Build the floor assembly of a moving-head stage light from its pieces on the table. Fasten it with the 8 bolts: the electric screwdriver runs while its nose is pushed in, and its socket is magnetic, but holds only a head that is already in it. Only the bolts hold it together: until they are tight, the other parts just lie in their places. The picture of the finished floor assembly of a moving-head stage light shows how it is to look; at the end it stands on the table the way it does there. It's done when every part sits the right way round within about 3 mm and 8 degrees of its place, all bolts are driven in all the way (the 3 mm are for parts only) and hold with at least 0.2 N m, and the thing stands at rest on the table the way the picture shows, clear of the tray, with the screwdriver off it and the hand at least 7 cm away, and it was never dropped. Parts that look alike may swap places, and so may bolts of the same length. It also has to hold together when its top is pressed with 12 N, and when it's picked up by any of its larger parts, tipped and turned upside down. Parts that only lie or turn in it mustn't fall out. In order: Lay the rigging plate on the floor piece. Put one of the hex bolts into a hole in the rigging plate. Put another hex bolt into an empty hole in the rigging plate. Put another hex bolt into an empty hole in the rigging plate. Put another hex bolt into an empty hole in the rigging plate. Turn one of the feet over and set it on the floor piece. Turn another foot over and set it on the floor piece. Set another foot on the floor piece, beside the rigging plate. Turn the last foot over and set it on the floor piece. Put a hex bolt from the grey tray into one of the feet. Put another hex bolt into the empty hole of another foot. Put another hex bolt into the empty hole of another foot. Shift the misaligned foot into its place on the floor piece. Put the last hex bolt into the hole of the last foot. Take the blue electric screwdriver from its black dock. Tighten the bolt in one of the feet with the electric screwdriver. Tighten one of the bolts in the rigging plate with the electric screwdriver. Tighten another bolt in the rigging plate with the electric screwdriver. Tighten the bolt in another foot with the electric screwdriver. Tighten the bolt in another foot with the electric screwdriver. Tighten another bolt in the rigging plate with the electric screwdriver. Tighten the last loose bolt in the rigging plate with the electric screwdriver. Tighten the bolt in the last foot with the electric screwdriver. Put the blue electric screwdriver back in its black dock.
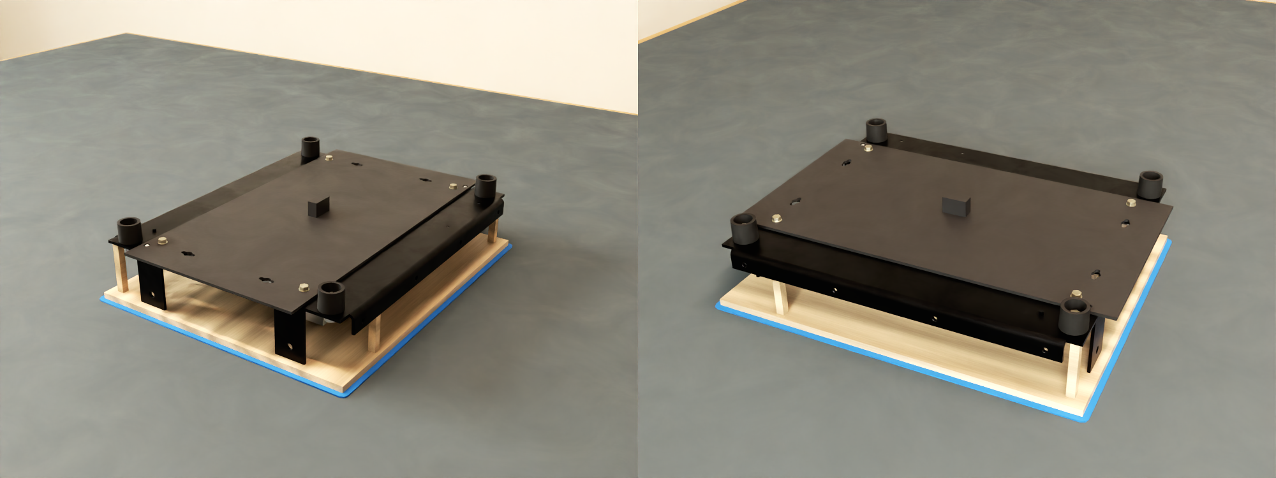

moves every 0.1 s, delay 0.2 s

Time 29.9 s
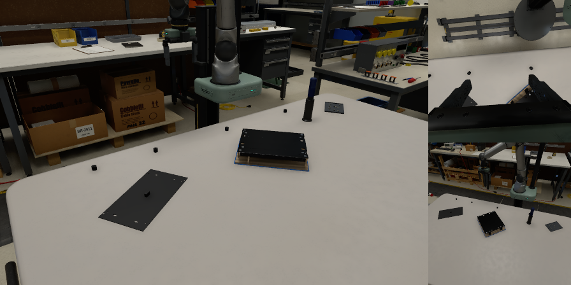C527 R467567549500600501582499557110e510478623

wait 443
R503504494500499500500
R507510485500497500500
R511517475500495500500
R514523469500493500490
R517527466500492500500
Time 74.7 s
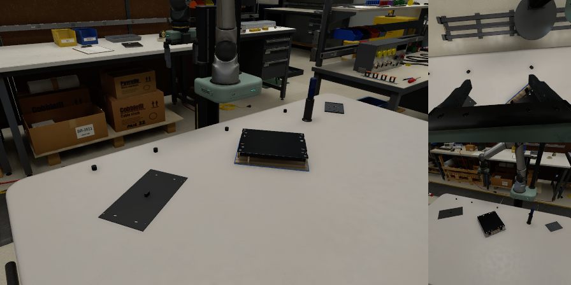C527 R469569546501600501581499559110e510479620

R518529466500493500490
R517528467499493500500
R517528466499493500491
R516528466500493500500
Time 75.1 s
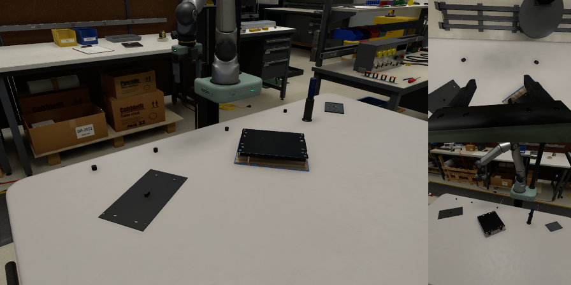C527 R476581532500600502574498567092e510484606

R517529466500493500491
R517530467499493500500
R517530468499493500491
R516530467499493500500
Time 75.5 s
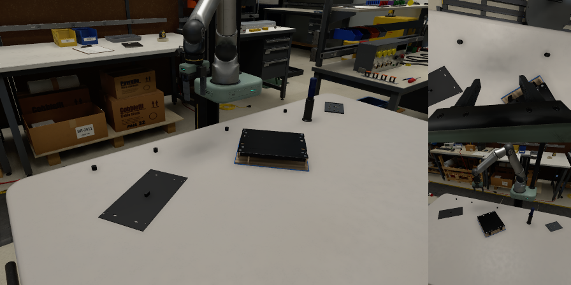C527 R484595515500600502565498576074e511495587

R516529466499492500491
R516529465500492500500
R516529465500493500490
R516530466499493500500
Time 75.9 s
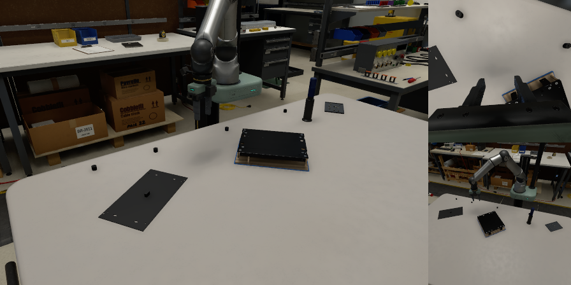C527 R490607502500600501557499582056e512503577

R517530467499493500492
R517529467499493500500
R518527466499493500500
R516521469500493500500
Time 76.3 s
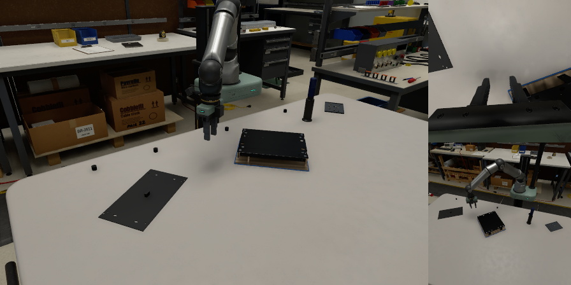C527 R497620487500600502548498588038e513519564

R512514476500495500500
R507508486499497500500
R503503494
hold
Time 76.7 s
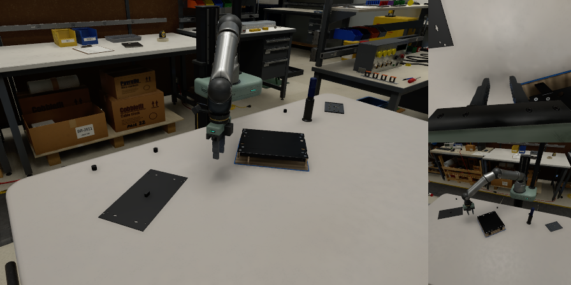C527 R504630474500600502539498592038e514536556

hold
hold
B500496500
B500487500
